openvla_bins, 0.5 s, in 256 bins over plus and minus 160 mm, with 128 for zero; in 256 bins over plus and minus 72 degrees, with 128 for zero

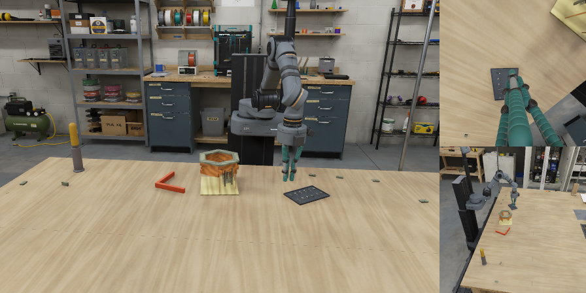R 251 112 1216, -1 94 34, -95 -12 29, 14. Base. Camera 595, 0 -94 -33

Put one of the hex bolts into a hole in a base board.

145 151 122 128 105 120 28 128 128 128
